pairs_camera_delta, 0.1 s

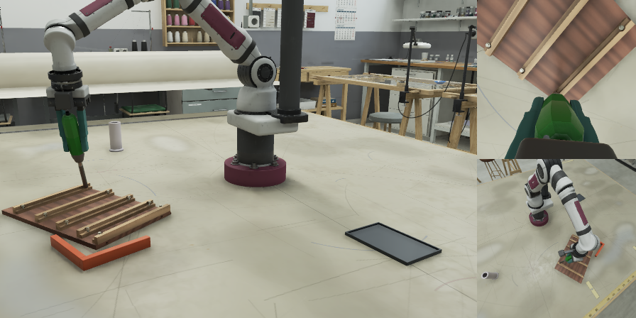R -372 -30 1040, -1 92 39, -100 0 -3, 29. Camera 379, 0 -97 -26

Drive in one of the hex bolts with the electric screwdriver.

position x=+1 y=+1 z=-8 rotation rx=+2.5 ry=+0.0 rz=+0.0 grip=-29
